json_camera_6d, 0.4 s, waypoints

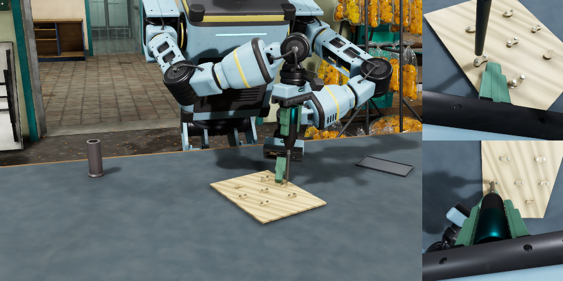R 205 -31 1139, -1 95 33, -72 22 -66, 35. L 188 103 1213, -22 80 -56, -96 -9 26, 0. Base. Camera 513, 0 -95 -32
{"right": {"position": [0.205, -0.031, 1.139], "rotation": [0.697, 0.238, -0.676, -0.717, 0.223, -0.660], "gripper": 0.035}, "left": {"position": [0.188, 0.103, 1.213], "rotation": [-0.157, -0.593, -0.790, -0.963, -0.087, 0.257], "gripper": 0.000}, "base": [0.000, 0.000, 0.000]}

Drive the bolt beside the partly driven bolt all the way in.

{"right": {"position": [0.209, -0.028, 1.146], "rotation": [0.698, 0.238, -0.676, -0.717, 0.224, -0.661], "gripper": 0.025}, "left": {"position": [0.188, 0.108, 1.216], "rotation": [-0.159, -0.581, -0.798, -0.963, -0.087, 0.256], "gripper": 0.000}, "base": [0.000, 0.000, 0.000]}
